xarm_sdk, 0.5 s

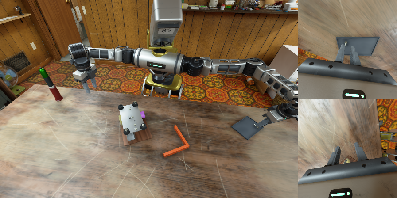R 379 -280 172, 0 0 -100, -100 0 0, 44. L 214 618 56, -19 -15 -97, 58 -81 1, 18. Base. Camera 822 219 635, -69 -26 -68, -34 94 -1
right.set_servo_cartesian([379.4, -280.0, 172.5, -179.9, -0.2, -90.1])
right.set_gripper_position(342)
left.set_servo_cartesian([214.4, 618.3, 55.6, 179.5, 14.1, 35.6])
left.set_gripper_position(137)
base.move(0.0, 0.0, 0.0)

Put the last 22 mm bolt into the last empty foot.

right.set_servo_cartesian([379.4, -280.2, 172.3, -180.0, -0.2, -90.2])
left.set_servo_cartesian([213.0, 626.3, 47.4, 180.0, 15.1, 37.4])
base.move(-0.2, 0.0, 0.0)
